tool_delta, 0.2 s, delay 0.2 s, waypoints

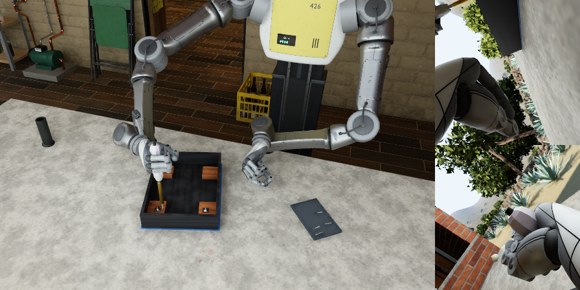R -98 631 801, 98 -5 -18, -18 -3 -98, 0, tips 23 66 114, 22 45 69, 6 43 69, -11 40 64. L 156 788 863, 44 26 -86, 88 7 48, 0, tips 19 -47 122, 20 -55 123, 7 -48 70, -11 -45 62. Base. Camera 863, 0 59 81, 100 0 0

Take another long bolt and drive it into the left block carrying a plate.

R496500501501499499500t501503497i501506493m500503496r500507494 L499500500499501501500t502482491i504517489m500500499r500499499 B500501500
